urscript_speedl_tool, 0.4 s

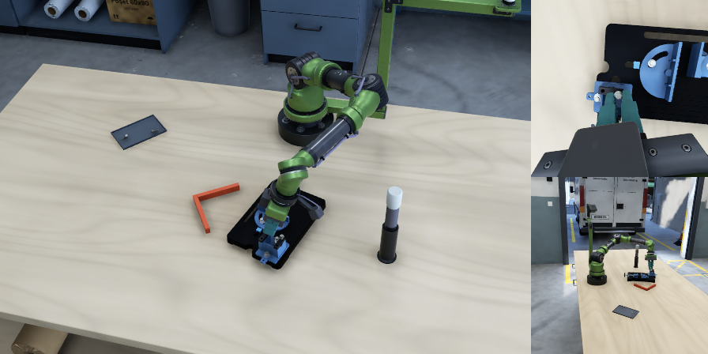R -48 1197 1048, -27 96 9, 29 -1 96, 11. Camera 1287, -4 70 71, 100 5 0

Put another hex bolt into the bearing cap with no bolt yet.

speedl(in_tool([-0.004, 0.000, 0.015, 0.00, 0.00, 0.00]), a=5)
rq_move(255)
